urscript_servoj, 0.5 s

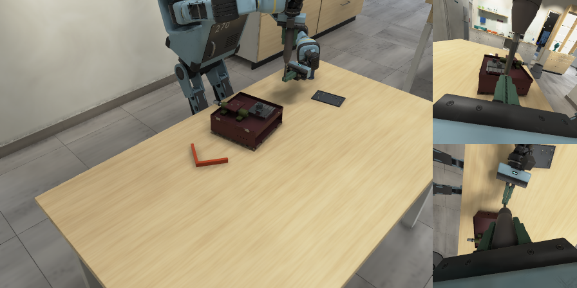R joints 128 14 -92 89 107 -92 137, 465 -11 1108, 1 0 -100, 87 49 0, 36. L joints 56 32 -55 90 -50 47 -86, 465 0 924, -2 -100 -9, -100 2 1, 2. Torso joints 459. Base. Camera 1332 -1324 1768, -55 55 -62, 71 70 0
servoj([2.2322, 0.2375, -1.6126, 1.5595, 1.8681, -1.6074, 2.3843]) # right
rq_move(172) # right
servoj([0.9774, 0.5551, -0.9633, 1.5758, -0.8772, 0.8169, -1.4949]) # left
rq_move(251) # left
set_torso([0.459])
set_base([0.000, 0.000, 0.0000])

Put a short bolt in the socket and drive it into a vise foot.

servoj([2.2240, 0.2416, -1.6166, 1.5722, 1.8611, -1.5981, 2.3908]) # right
rq_move(255) # right
servoj([0.9776, 0.5540, -0.9598, 1.5781, -0.8722, 0.8175, -1.4962]) # left
rq_move(255) # left
